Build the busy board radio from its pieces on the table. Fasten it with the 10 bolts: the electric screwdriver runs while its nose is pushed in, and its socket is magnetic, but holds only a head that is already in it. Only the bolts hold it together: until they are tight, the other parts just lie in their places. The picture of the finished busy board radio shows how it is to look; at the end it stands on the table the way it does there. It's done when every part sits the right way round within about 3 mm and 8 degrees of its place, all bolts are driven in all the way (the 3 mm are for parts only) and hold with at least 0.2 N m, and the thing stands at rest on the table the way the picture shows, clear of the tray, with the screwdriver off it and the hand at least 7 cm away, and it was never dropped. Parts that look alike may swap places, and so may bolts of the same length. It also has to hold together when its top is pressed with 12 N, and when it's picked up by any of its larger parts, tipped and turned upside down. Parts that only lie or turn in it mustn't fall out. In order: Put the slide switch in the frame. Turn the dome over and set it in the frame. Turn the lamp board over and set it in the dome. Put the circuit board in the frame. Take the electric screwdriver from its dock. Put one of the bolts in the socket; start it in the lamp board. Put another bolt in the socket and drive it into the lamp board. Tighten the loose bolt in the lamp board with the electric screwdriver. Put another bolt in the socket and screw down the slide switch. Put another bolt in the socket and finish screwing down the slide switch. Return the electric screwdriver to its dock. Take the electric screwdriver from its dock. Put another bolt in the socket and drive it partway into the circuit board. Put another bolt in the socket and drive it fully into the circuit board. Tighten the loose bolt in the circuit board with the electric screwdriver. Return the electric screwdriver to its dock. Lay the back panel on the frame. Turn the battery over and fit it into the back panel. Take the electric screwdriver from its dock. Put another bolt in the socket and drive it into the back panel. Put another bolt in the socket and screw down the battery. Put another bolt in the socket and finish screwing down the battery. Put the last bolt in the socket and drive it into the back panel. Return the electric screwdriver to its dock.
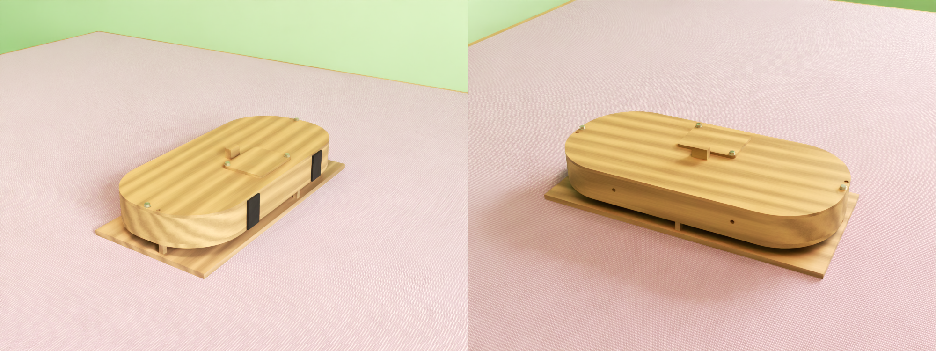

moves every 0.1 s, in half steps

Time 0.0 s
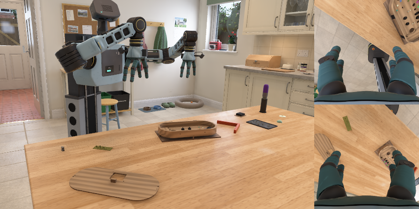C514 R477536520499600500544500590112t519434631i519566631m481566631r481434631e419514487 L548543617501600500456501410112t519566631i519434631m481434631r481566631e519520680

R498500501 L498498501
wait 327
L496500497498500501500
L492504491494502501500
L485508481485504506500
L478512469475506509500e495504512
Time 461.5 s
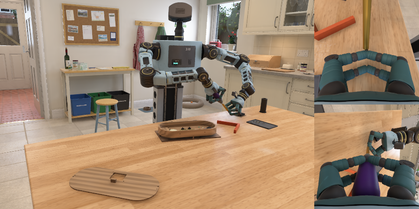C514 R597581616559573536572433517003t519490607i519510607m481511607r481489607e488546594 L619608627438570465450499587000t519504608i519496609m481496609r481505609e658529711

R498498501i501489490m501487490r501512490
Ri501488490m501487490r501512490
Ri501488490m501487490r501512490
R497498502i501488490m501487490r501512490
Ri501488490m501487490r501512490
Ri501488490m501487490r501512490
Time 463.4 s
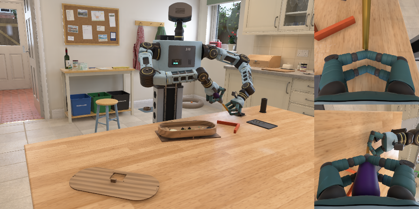C514 R596581615559573535571433519003t519490607i519510607m481511607r481489607e488545594 L619608627438570465450499587000t519504608i519496609m481495609r481505609e658529711

Ri501488490m501487490r501512491
Ri501488490m501487490r501512490
R496494500i501488490m501487490r501512490
R493492499i501488490m501487490r501512491
R489486497i501488490m501487490r501512491
R483482494i501488490m501487490r501512491
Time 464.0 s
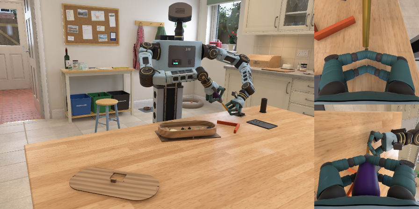C514 R596580615559573535571433519003t519490607i519510607m481511607r481489607e487545594 L619608627438570465450499587000t519504608i519496609m481495609r481505609e658529711

R480478488i501488490m501487490r501512491
R480476484i501488490m501487490r501512491
R484480484i501488490m501487490r501512491 L497500502
R489484488i501488490m501487490r501512491
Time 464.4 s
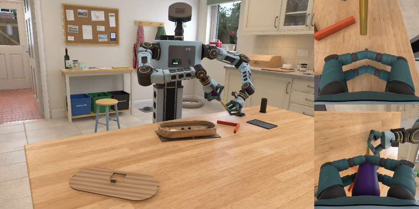C514 R593577613559573535571433519003t519490607i519510607m481511607r481489607e485544593 L618608627438570465450499587000t519504608i519496609m481495609r481505609e658529711

R492490493i501488490m501487490r501512491 L498500501
Ri501488490m501487490r501512491
Ri501488490m501487490r501512491
Ri501488490m501487490r501512491
Ri501488490m501487490r501512491
Ri501488490m501487490r501512491
Ri501488490m501487490r501512491
Ri501488490m501487490r501512491
Ri501488490m501487490r501512491
Ri501488491m501487491r501512491
R500502504i501488490m501487491r501512491
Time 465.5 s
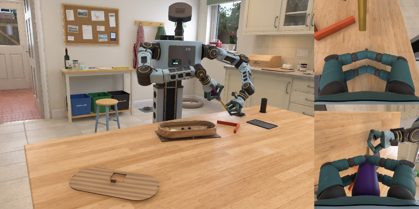C514 R592576612559573535571433519003t519490607i519510607m481511607r481489607e484543593 L618608626438570465450499587000t519504608i519496609m481495609r481505609e658530711

R505510509i501488490m501487491r501512491
R512518516i501488490m501487490r501512491
R515522519i501488490m501487490r501512491
R515518519i501488490m501487490r501512491
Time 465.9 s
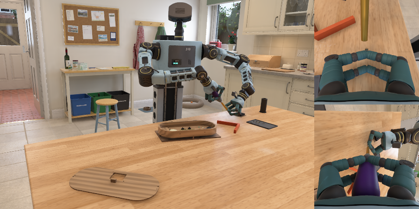C514 R595579614559573536571433519003t519490607i519510607m481511607r481489607e486545594 L619608627438570465450499587000t519504608i519496609m481495609r481505609e658530711

R512514516i501488490m501487491r501512491
Ri501488490m501487491r501512491
R500504504i501488490m501487491r501512491
Ri501488490m501487490r501512491
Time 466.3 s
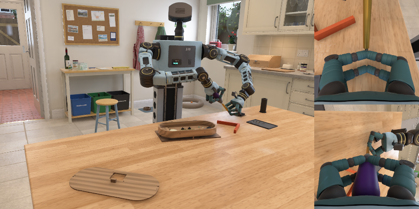C514 R596581615559573536571433519003t519490607i519510607m481511607r481489607e488546594 L619608627438570465450499587000t519504608i519496609m481495609r481505609e658530711

R499500503495496498500i501488490m501487490r501512491
R499500503475472489500i501488490m501487490r501512491
R499500503454448475500i501488490m501487490r501512491
R498500501440432467500i501488490m501487490r501512491
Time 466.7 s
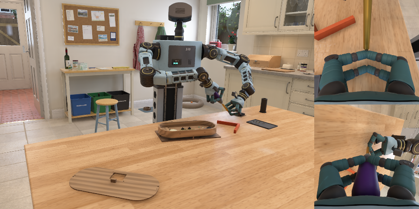C514 R596581615559573534560432543003t519490607i519510607m481511607r481489607e488545594 L619608627438570465450499587000t519504608i519496609m481495609r481505609e658530711

R498498501441434469500i501488490m501487490r501512491 L497496502
R498498501458454478500i501488490m501487491r501512491
R499498503483482491500i501488490m501487491r501512491
R499498503522524511500i501488490m501487490r501512491e504498500
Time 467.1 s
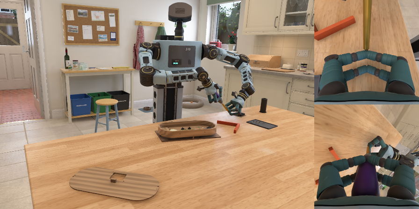C514 R597581615559574532538439570003t519490607i519510607m481511607r481489607e488544593 L619608627438570465450500587000t519504608i519496609m481495609r481505609e658529711

R499498503556562530500i501488490m501487490r501512491
R499498503579588543500i501488490m501487490r501512491 Lt500491492i500514487m500514487r500485486
R497500504588600547500i501488490m501487491r501512491
R497500504588602547500i501488490m501488491r501512491
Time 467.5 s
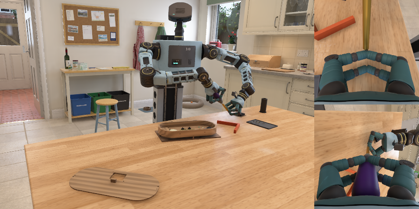C514 R596581616559573536575435510003t519490607i519509607m481511607r481489607e488545594 L619608627438570465450499587000t519504608i519496609m481496609r481505609e658529711

R497498504583594545500i501488490m501488491r501512491 Lr500485487
R499498503559566531500i501488490m501487491r501512491
R499500503527530515500i501488490m501487491r501512491
R499500503486484492500i501488490m501487491r501512491e502494495
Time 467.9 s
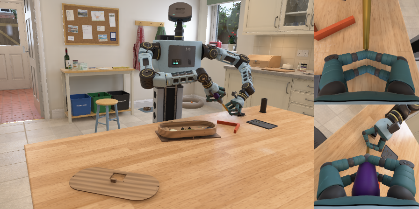C514 R597581616559571538580452464003t519490607i519509607m481511607r481489607e488548596 L619608627438570465450499587000t519504608i519496609m481496609r481505609e658529711

R497500504454450475500i501488490m501487491r501512491
R499500503440432467500i501488490m501488491r501512491 Lt500492493i500512489m500513489r500487488
R498502501440432467500i501488490m501488491r501512491
R498502501458452478500i501488490m501488491r501512491
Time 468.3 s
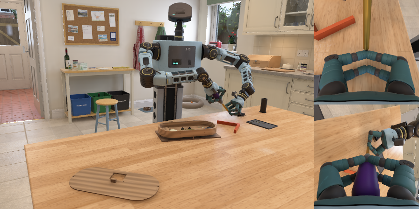C514 R596581616559573536575434510003t519490607i519509607m481511607r481489607e488546595 L619608627438570465450500587000t519504608i519496609m481496609r481505609e658529711

R498500501477474488500i501488490m501488491r501512491 Lt500491492i500514487m500514487r500485486
R498498501i501488490m501487491r501512491
R497496502i501488490m501488491r501512491
Ri501488490m501488491r501512491
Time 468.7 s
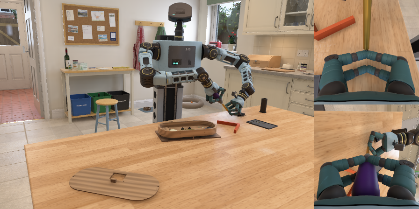C514 R596581616558573536572433519003t519490607i519509607m481511607r481489607e488546594 L618608627438570465450499587000t519504608i519496609m481496609r481505609e658529711

R497498502i501488490m501488491r501512491
Ri501488490m501488491r501512491 L498498501
Ri501488490m501488491r501512491
Ri501488490m501488491r501512491
R498498501i501488490m501488491r501512491
Ri501488490m501487491r501512491
Ri501488490m501487491r501512491
Ri501488490m501488491r501512491
R496496500i501488490m501488491r501512491
Ri501488490m501487490r501512490
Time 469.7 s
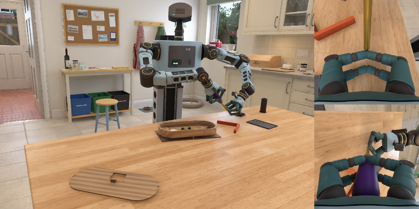C514 R596581616558573536572433520003t519490607i519509607m481511607r481489607e488546594 L619608627438570465450499587000t519504608i519496609m481496609r481505609e658529711

Ri501488490m501487491r501512491
Ri501488490m501488491r501512491
Ri501488490m501488491r501512491
Ri501488490m501488491r501512491
Ri501488490m501487491r501512491
Ri501488490m501487491r501512491
Ri501488490m501487491r501512491
Ri501488490m501488490r501512490
R496494500i501489490m501488490r501512490
R493492499i501489490m501488490r501512491
R489488497i501488490m501488491r501512491
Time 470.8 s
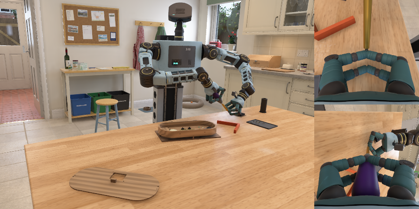C514 R596581615558573536572433520003t519490607i519510607m481511607r481489607e488545594 L619608627438570465450499587000t519504608i519496609m481496609r481505609e658529711

R484484493i501488490m501488491r501512491
R481480487i501488490m501488490r501512490
R482478485i501489490m501488490r501512490
R484480484i501489490m501488490r501512490 L498500501
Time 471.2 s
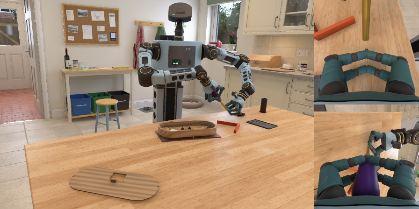C514 R594578613559573536571433520003t519490607i519509607m481511607r481489607e485544593 L618608627438570465450499587000t519504608i519496609m481496609r481505609e658529711

R489486488i501488490m501488491r501512491
R492490493i501488490m501488491r501512491
Rt499509492i501488490m501488491r501512491
Ri501489490m501488491r501512491
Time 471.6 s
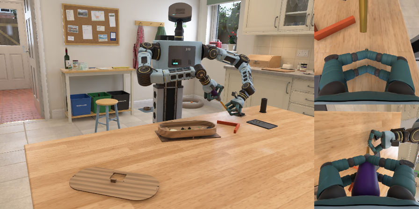C514 R592576612558573536572433520003t519490607i519509607m481511607r481489607e484544593 L619608626438570465450499587000t519504608i519496609m481496609r481505609e658530711

Ri501489490m501488491r501512491 L497498502
Ri501489490m501488490r501512490
Ri501489490m501487490r501512490
Ri501489490m501487490r501512490
Ri501489490m501487490r501512490
Ri501489490m501487490r501512490
Ri501489490m501487490r501512490
R500502504i501489490m501487490r501512490
R504506507i501489490m501487490r501512490
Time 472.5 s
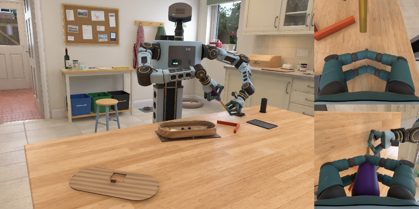C514 R592577612558573536572433520003t518490607i519509607m481511607r481489607e484544593 L618608627438570465450499587000t519504608i519496609m481496609r481505609e658530711

R510514513i501489490m501487490r501512490
R514518517i501489490m501487490r501512490
R514518517i501489490m501487490r501512490
R511514515i501489490m501487490r501512490
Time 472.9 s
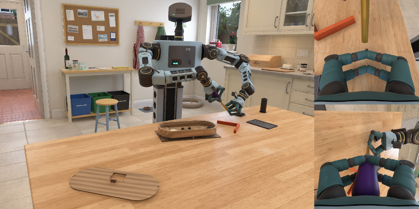C514 R595580614558573536572433520003t518490607i519509607m481511607r481489607e487545594 L618608627438570465450499587000t519504608i519496609m481496609r481505609e658530711

R506508510i501489490m501487490r501512490
Ri501489490m501487490r501512490 L498496501
Ri501489490m501487490r501512490
R497498504496496497500i501489490m501487490r501512490
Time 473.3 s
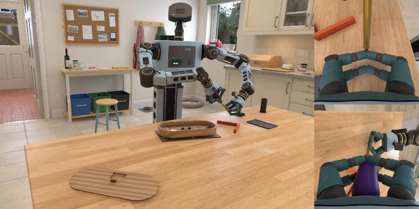C514 R596581615558573536572433520003t518490607i519509607m481511607r481489607e488546594 L618608626438570465450499587000t519504608i519496609m481496609r481505609e658529711

R499498503476474486500i501489490m501487490r501512490
R498498501453448474500i501489490m501487490r501512490
R498498501440432467500i501489490m501487490r501512490e501484493
R497498499440434467500i501489490m501487490r501512490
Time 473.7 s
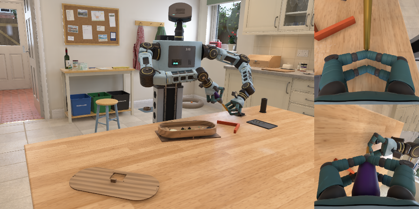C514 R596581615559573534555433549003t518490607i519509607m481511607r481489607e488545594 L619608626438570465450499587000t519504608i519496609m481496609r481505609e658529711

R498498501458454478500i501489490m501487490r501512490
R497498499483482491500i501489490m501487490r501512490
R497498502523526512500i501489490m501487490r501512490
R497498502556564530500i501489490m501487490r501512490
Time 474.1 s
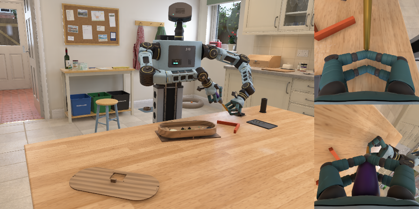C514 R596581615559574533542437566003t518490607i519509607m481511607r481489607e488544593 L618608626438570465450499587000t519504608i519496609m481496609r481505609e658529711

R497498504579588543500i501489490m501487490r501512490
R498498501586598548500i501489490m501487490r501512490
R498500501586598548500i501489490m501487490r501512490e502512508
R498500501582594544500i501489490m501487490r501512490
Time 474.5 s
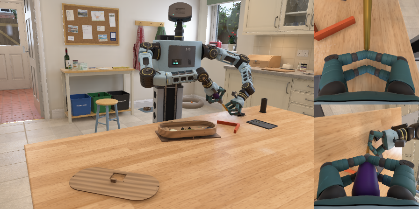C514 R596581616558572536578437499003t518490607i519509606m481511607r481489607e488546595 L619608626438570465450499587000t519504608i519496609m481496609r481505609e658529711

R497500504559566531500i501489490m501487490r501512490
R497500504527530515500t500509493i501489491m501487490r501512490
R497498504484484493500i501489491m501487490r501512491
R497498502454450475500i501489491m501487490r501512490
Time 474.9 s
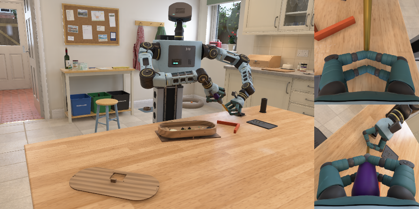C514 R597581616559571538580453464003t518490607i519509606m481511607r481489607e488548596 L618608626438570465450499587000t519504608i519496609m481496609r481505609e658529711

R498498501439432465500i501489491m501487490r501512490
R498498501440432467500i501489491m501487490r501512490
R497496499458454478500i501489491m501487490r501512490
R496496500478476489500i501489491m501487490r501512490 Lr500485487
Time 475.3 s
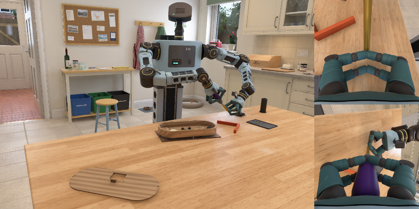C514 R596582616559573536574434512003t518490607i519509607m481511607r481489607e488546595 L618608626438570465450499587000t519504608i519496609m481496609r481505609e658529711

R496496500i501489491m501487490r501512490
R496496500i501489491m501487490r501512490
Ri501489491m501487490r501512490
R496494500i501489491m501487490r501512490
Ri501489491m501487490r501512490 L499500503
Ri501489491m501487490r501512490
Ri501489491m501487490r501512490
Ri501489491m501487490r501512490
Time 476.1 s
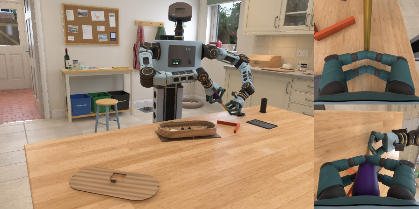C514 R596582616558573535572433520003t518490607i519509607m481511607r481489607e488546595 L618608626438570465450500587000t519504608i519496609m481496609r481505609e658529711

Ri501489491m501487490r501512490
Ri501489491m501487490r501512490
Ri501489491m501487490r501512490 Lt500492493i500513488m500513488r500486487
Ri501489491m501487490r501512490 Lt500497496i500507493m500507493r500492492
Ri501489491m501487490r501512490 Lt500504499i500497498m500498498r500502497
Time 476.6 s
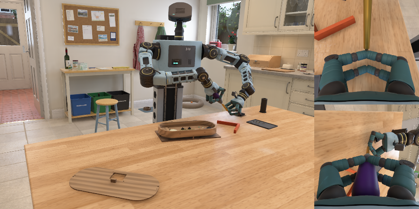C514 R596581615558573535572433520003t518490607i519509607m481511607r481489607e488546595 L619608627438570465450499587000t519504608i519496609m481495609r481505609e658529711

Ri501489491m501487490r501512490 Lt500509501i500492501m500492501r500507500
Ri501489491m501487490r501512490 Li500491501m500492501
Ri501489491m501487490r501512490 Lr500505501
Ri501489491m501487490r501512490
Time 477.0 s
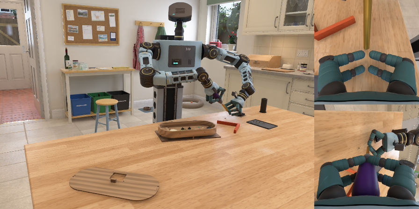C514 R596581615558573535572433520003t518490607i519509607m481511607r481489607e488546595 L619608627438570465450499587007t519512609i519489609m481489609r481511609e658529711

Ri501489491m501487490r501512490
R496496500i501489491m501487490r501512490 Lr500501500
R489490497i501489491m501487490r501512490
R484482495i501489491m501487490r501512490
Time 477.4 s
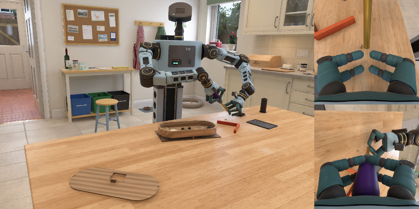C514 R596581615558573535572433520003t518490607i519509607m481511607r481489607e488546594 L619608627438570465450499587010t519513609i519487609m481487609r481513609e658529711

R480478493i501489491m501487490r501512490
R483480494i501489491m501487490r501512490
R486488496i501489491m501487490r501512490
Ri501489491m501487490r501512490
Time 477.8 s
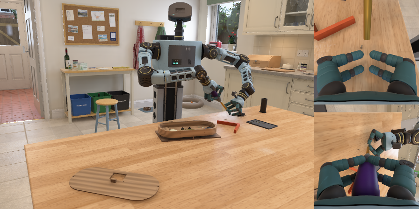C514 R593578614559573535572433520003t518490607i519509607m481511607r481489607e485544594 L618608627438570465450499587010t519513609i519487609m481487609r481513609e658529711

R496496500i501489491m501487490r501512490 L498500501
Ri501489491m501487490r501512490
Ri501489491m501487490r501512490
Ri501489491m501487490r501512490
Ri501489491m501487490r501512490
Ri501489491m501487490r501512490
Ri501489491m501487490r501512490
Ri501489491m501487490r501512490
Ri501489491m501487490r501512490
Ri501489491m501487490r501512490
Ri501489491m501487490r501512490
Ri501489491m501487490r501512490
Ri501489491m501487490r501512490
Ri501489491m501487490r501512490
Ri501489491m501487490r501512490
Ri501489491m501487490r501512490
Ri501489491m501487490r501512490
Ri501489491m501487490r501512490
Ri501489492m501487490r501512490
Ri501489492m501487490r501512490
Ri501489492m501487490r501512490
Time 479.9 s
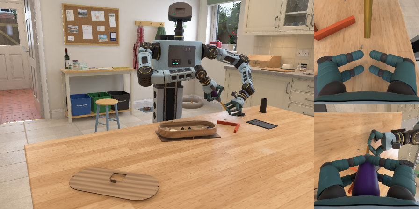C514 R593578614558573535572433520003t518490607i519509607m481511607r481489607e485544594 L619608627438570465450499587010t519513609i519487609m481487609r481513609e658530711

Ri501489491m501487490r501512490
Ri501489491m501487490r501512490
Ri501489491m501487490r501512490
Ri501489491m501487490r501512490
Ri501489491m501487490r501512490
Ri501489491m501487490r501512490
Ri501489491m501487490r501512490
Ri501489491m501487490r501512490
Ri501489491m501487490r501512490
Ri501489491m501487490r501512490
Ri501489491m501487490r501512490
Ri501489491m501487490r501512490
Ri501489491m501487490r501512490
Ri501489491m501487490r501512490
Ri501489491m501487490r501512490
Ri501489491m501487490r501512490
Ri501489491m501487490r501512490
Ri501489491m501487490r501512490
Ri501489491m501487490r501512490
Ri501489491m501487490r501512490
Ri501489491m501487490r501512490
Ri501489491m501487490r501512490
Ri501489491m501487490r501512490
Ri501489491m501487490r501512490
Ri501489491m501487490r501512490
Ri501489491m501487490r501512490
Ri501489491m501487490r501512490
Ri501489491m501487490r501512490
Ri501489491m501487490r501512490
Ri501489491m501487490r501512490
Ri501489491m501487490r501512490
Ri501489491m501487490r501512490
Ri501489491m501487490r501512490
Ri501489491m501487490r501512490
Ri501489491m501487489r501512490
Ri501489491m501487489r501512490
Ri501489491m501487490r501512490
Ri501489491m501487490r501512490
Ri501489491m501487490r501512490
Ri501489491m501487490r501512490
Ri501489491m501487490r501512490
Ri501489491m501487490r501512490
Ri501489491m501487490r501512490
Ri501489491m501487490r501512490
Ri501489491m501487490r501512490
Ri501489491m501487490r501512490
Ri501489491m501487490r501512490
Ri501489491m501487490r501512490
Ri501489491m501487490r501512490
Ri501489491m501487490r501512490
Ri501489491m501487490r501512490
Ri501489492m501487490r501512490
Ri501489492m501487490r501512490
Ri501489491m501487490r501512490 L497498502i500501500m500501500r500499500
R489496497i501489491m501487490r501512490 L496498500495506496500t500499500
R477494492i501489491m501487490r501512490 L496498500491512491500
R452492484i501489491m501487490r501512490 L492500498482526480500
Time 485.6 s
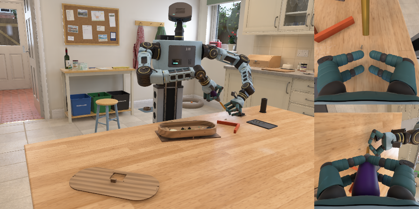C514 R592578613558573535572433520003t518490607i519509607m481511607r481489607e484544594 L618608626438571465453502588009t519512609i519487609m481488609r481512609e658530711

R429492476i501489491m501487490r501512490e434490496 L490500494474540471500
R403490465i501489491m501487490r501512490 L486500492467556461500
R384488462i501489491m501487490r501512490 L483500491463568454500
R371486458i501489491m501487490r501512490 L483500491461576451500e499516482
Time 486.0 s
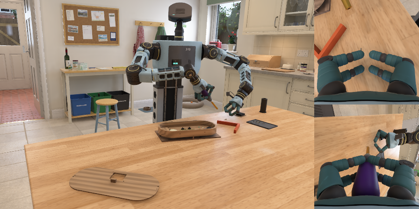C514 R578576608559573535571433520003t518490607i519509607m481511607r481489607e469542594 L617609625444577470483525595008t519512609i519488609m481488609r481512609e658532710

R366484458i501489491m501487490r501512490 L483500491460580449500
R377486461i501489491m501487490r501512490 L485500490461584451500
R394488466i501489491m501487490r501512490 L485498490464586452500
R425490476i501489491m501487490r501512490 L485498490467588454500
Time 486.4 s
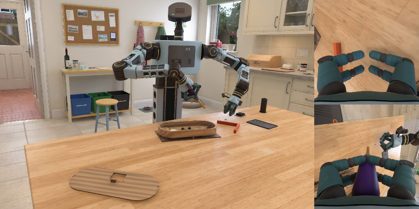C514 R555574600559573535571433520003t518490607i519509607m481511607r481489607e450538599 L614609623456587477546544577008t519512609i519488609m481488609r481512609e657535707

R449492483i501489491m501487490r501512490 L485500490471590457500
Ri501489491m501487490r501512490 L485502490474592457500
R489498497i501489491m501487490r501512490 L485502490477592460500
R496498500i501489491m501487490r501512490 L485500490480594461500
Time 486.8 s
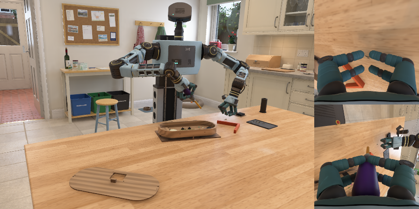C514 R550573598559573535572433520003t518490607i519509607m481511607r481489607e445536601 L612609621468593484587536533008t519512609i519488609m481488609r481512609e656541701

Ri501489491m501487490r501512490 L485500490483596461500
Ri501489491m501487490r501512490 L486500492485598465500
Ri501489491m501487490r501512490 L486500492489598467500
Ri501489491m501487490r501512490 L486500492493598467500
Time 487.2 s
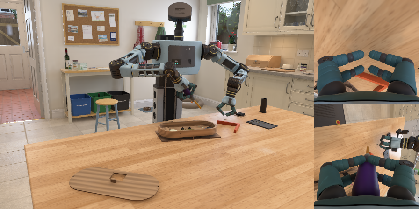C514 R550573599558573535572433520003t518490607i519509607m481511607r481489607e445536601 L610610619480598491595517475008t519512609i519488609m481488609r481512609e654545694

Ri501489491m501487490r501512490 L485502490496600468500
Ri501489491m501487490r501512490 L487502489499600470500
Ri501489491m501487490r501512490 L487502489501598474500
Ri501489491m501487490r501512490 L488500491503590477500
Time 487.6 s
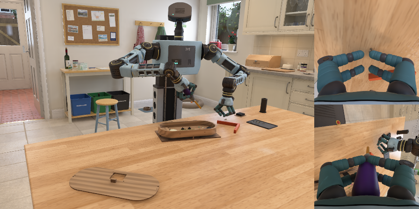C514 R550573598558573535572433520003t518490607i519509607m481511607r481489607e445536601 L608610618494600498566503425008t519512609i519488609m481488609r481512609e652548685

Ri501489491m501487490r501512490 L488502495505578481500
Ri501489491m501487490r501512490 L492500498506560485500
Ri501489491m501487490r501512490 L495500498504540491500
Ri501489491m501487490r501512490 L496498497502522495500
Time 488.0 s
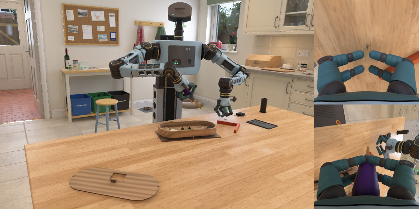C514 R550573598558573535572433520003t518490607i519509607m481511607r481489607e445536601 L606611617502600502537501407008t519512609i519488609m481488609r481512609e650549679

Ri501489491m501487490r501512490
Ri501489491m501487490r501512490
Ri501489491m501487490r501512490
Ri501489491m501487490r501512490
Ri501489491m501487490r501512490
Ri501489491m501487490r501512490
Ri501489491m501487490r501512490
Ri501489491m501487490r501512490 L499504503500502500500
Ri501489491m501487490r501512490 L497510504500504500500
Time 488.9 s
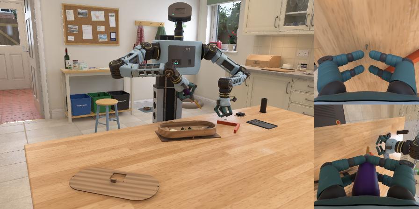C514 R550573598558573535572433520003t518490607i519509607m481511607r481489607e445536601 L606611617503600502534501406008t519512609i519488609m481488609r481512609e650549678

Ri501489491m501487490r501512490 L497520504500506500500
Ri501489491m501487490r501512490 L500528504500508500500
Ri501489491m501487490r501512490 L500530504
Ri501489491m501487490r501512490 L500528504498504501500
